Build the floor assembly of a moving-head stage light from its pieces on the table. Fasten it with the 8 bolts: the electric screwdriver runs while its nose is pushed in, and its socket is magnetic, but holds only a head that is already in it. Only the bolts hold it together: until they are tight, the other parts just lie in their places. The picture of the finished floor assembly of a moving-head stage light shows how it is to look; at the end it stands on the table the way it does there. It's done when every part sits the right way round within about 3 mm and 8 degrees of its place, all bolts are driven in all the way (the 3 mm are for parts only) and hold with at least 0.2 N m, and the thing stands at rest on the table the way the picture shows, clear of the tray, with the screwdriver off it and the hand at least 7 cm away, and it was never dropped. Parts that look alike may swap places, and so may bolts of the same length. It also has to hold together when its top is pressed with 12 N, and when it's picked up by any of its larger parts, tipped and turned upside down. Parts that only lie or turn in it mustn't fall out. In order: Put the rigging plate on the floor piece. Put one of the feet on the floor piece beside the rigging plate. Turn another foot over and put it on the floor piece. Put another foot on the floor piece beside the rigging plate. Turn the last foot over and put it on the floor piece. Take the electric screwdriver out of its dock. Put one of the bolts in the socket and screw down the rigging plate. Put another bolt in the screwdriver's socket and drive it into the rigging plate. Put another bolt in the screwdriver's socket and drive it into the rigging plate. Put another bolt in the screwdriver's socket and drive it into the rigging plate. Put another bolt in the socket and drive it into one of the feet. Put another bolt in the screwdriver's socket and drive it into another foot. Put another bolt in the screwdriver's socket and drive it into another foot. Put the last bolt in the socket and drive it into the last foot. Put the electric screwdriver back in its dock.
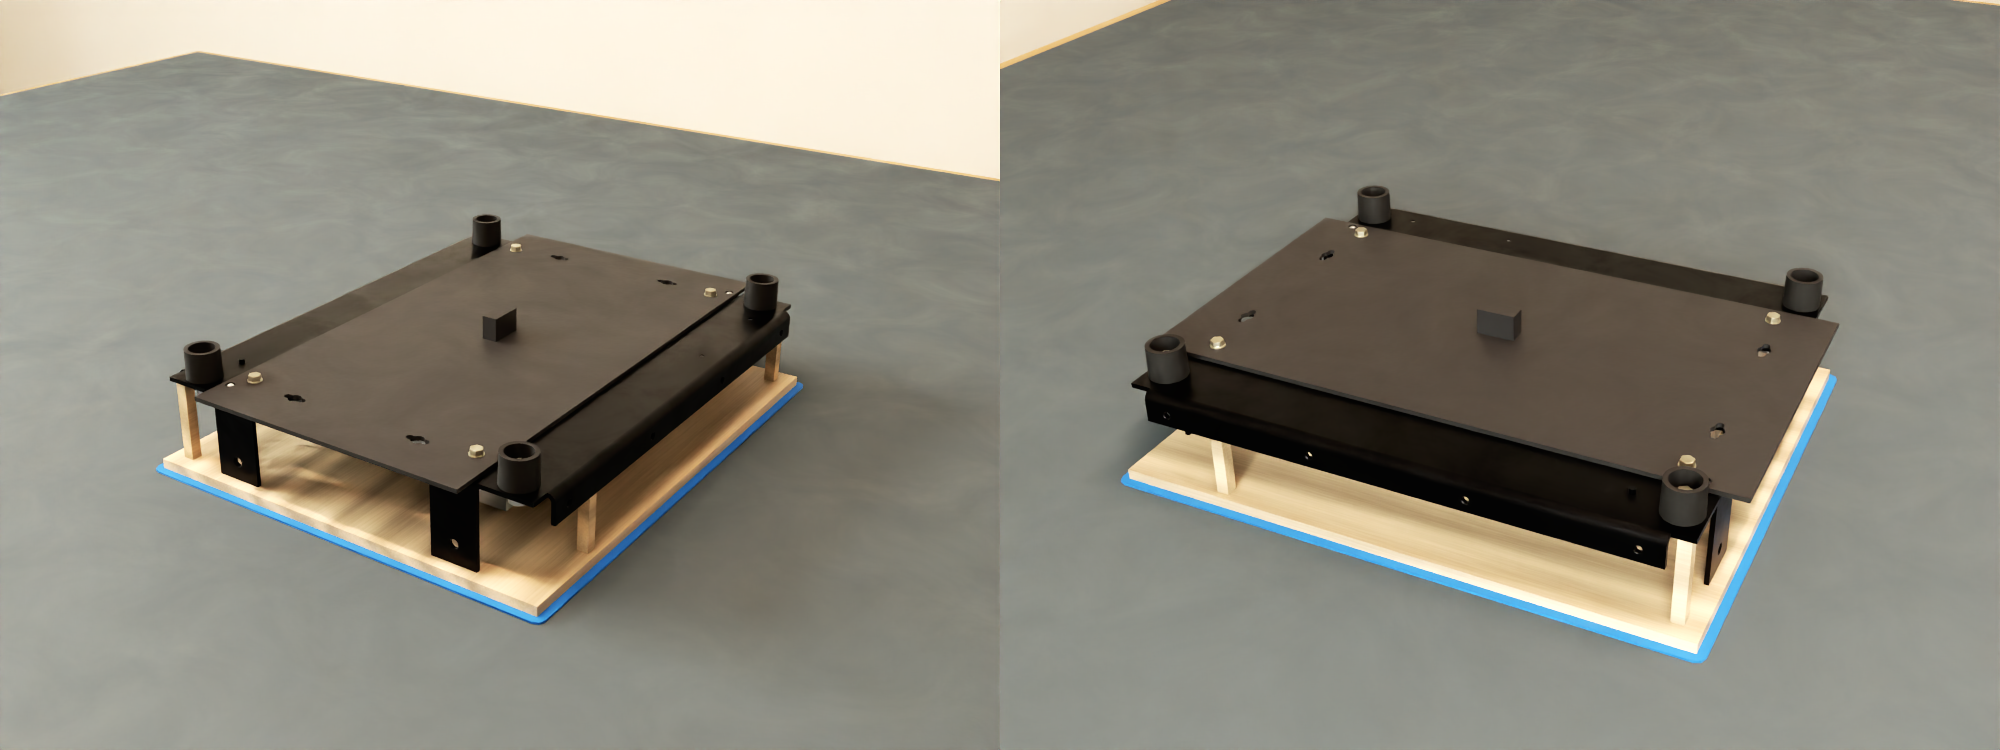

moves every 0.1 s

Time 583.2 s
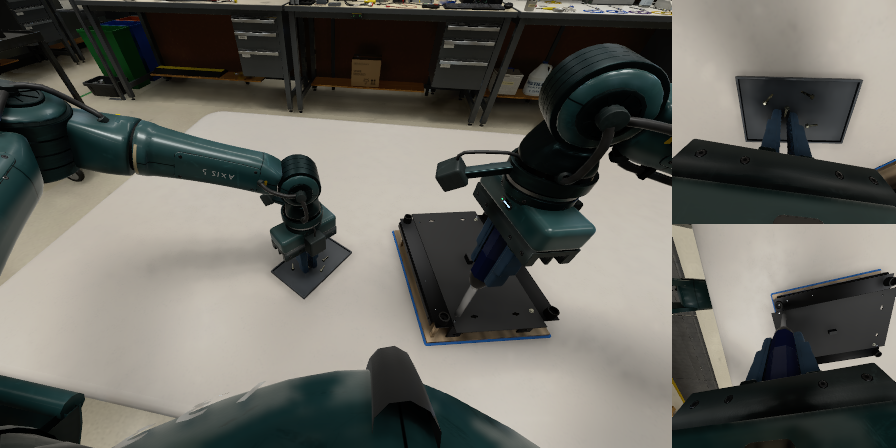C545 R549573308500600499491501600029e617537280 L486616340500600501578499562010e419533322 E510545

L500504501
hold
L500502501500500500490
R500505500
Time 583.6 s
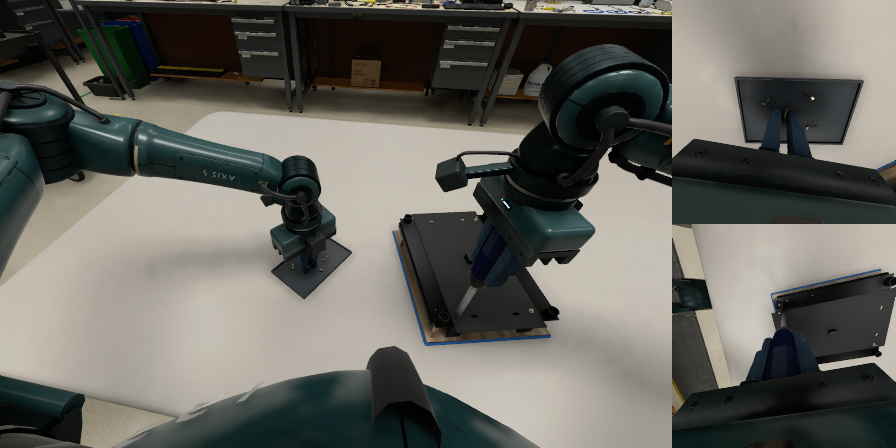C545 R549573308500600500491500600029e617537281 L486616340500600501579499562005e419533322 E510545

hold
hold
hold
hold
